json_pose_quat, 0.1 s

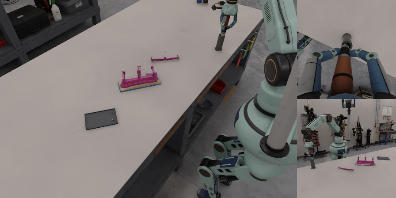R 366 -473 157, 0 1 -100, -1 -100 -1, 22, tips 0 -25 145, 13 8 143, -13 8 143. Base. Camera -13 787 836, 42 -55 -73, -80 -60 -1
{"arm": {"position": [0.366, -0.473, 0.157], "rotation": [0.005, -1.000, 0.003, 0.001], "gripper": 0.022, "thumb": [0.000, -0.025, 0.145], "index": [0.013, 0.008, 0.143], "middle": [-0.013, 0.008, 0.143]}, "base": [0.000, 0.000, 0.000]}

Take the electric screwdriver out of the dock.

{"arm": {"position": [0.366, -0.473, 0.164], "rotation": [0.003, -1.000, 0.003, 0.001], "gripper": 0.007, "thumb": [0.000, 0.003, 0.130], "index": [-0.013, -0.009, 0.122], "middle": [0.013, -0.009, 0.121]}}
